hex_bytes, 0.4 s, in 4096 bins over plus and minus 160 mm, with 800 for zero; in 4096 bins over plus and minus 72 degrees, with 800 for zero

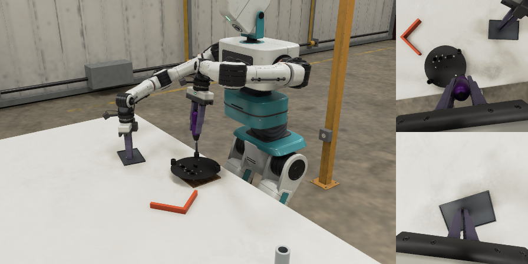R -315 736 1539, 0 100 0, 5 0 100, 7. L -20 586 1470, -14 98 -10, -56 0 83, 33. Base. Camera 751, -1 38 93, 100 2 0

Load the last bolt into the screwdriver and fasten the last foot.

800800800800800800FFF800800800800800800D1B800800800
